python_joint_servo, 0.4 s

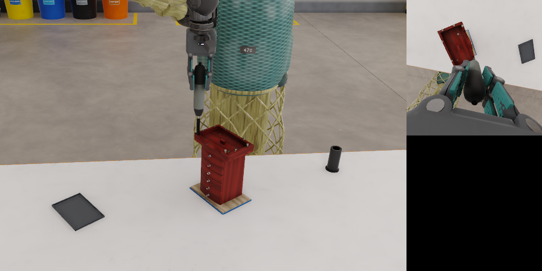R joints 122 45 69 114 -69 -84 58, 652 -156 380, 1 -1 -100, 10 -100 1, 30. Torso joints 663. Base. Camera 1823 -93 854, -87 -4 -49, -6 100 3
arm.servo_j([2.136, 0.792, 1.206, 1.993, -1.205, -1.467, 1.010])
arm.gripper.move(0.030)
torso.move(0.663)
base.move(0.000, 0.000, 0.000)

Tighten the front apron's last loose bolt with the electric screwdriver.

arm.servo_j([2.142, 0.794, 1.206, 1.990, -1.197, -1.470, 1.006])
arm.gripper.move(0.000)
